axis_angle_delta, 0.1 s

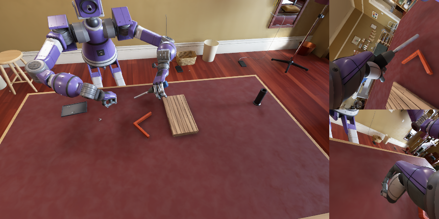R 491 -42 37, 1 0 -100, -51 86 -1, 0, tips 18 41 105, 19 54 107, 7 45 63, -10 43 56. L 663 234 168, 51 8 -85, -59 75 -29, 0, tips 19 -67 114, 22 -74 125, 5 -42 121, -13 -61 121. Base. Camera 1292 -41 789, -62 28 -73, 40 92 2

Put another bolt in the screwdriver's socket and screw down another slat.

right position: 0.2 -0.2 0.2; rotation: 0.00 0.00 -1.00 9.5; thumb: 0.1 0.4 -0.2; index: 0.1 -0.4 -0.2; middle: 0.0 0.0 0.1; ring: -0.1 0.0 0.0
left position: 0.0 0.0 0.1; rotation: -0.60 0.79 0.14 0.2; thumb: 0.2 -2.6 -2.2; index: 0.0 1.0 -0.1; middle: 0.0 0.7 -0.4
base: 0.0 0.0 0.0
